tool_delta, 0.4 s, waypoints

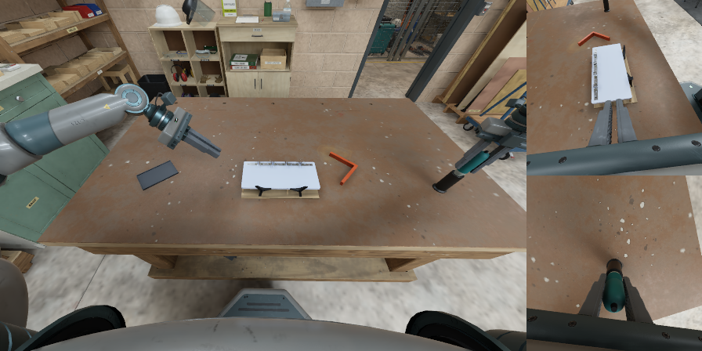R 716 464 425, -1 100 -1, 86 0 -51, 32. L -162 419 452, 71 71 -1, -1 0 -100, 9. Base. Camera 592, 0 77 64, 100 0 0

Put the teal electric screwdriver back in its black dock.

R500501501499500500530 L500500500500500500501 B500500500
